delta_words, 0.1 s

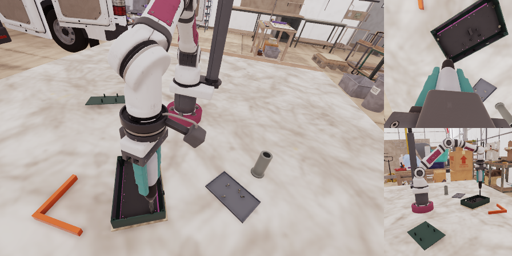R -55 319 218, 0 100 0, 37 0 93, 34. Camera 1258, 6 62 78, 99 -10 0

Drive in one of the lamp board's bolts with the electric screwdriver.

R away 1 tipaway 0 close 34
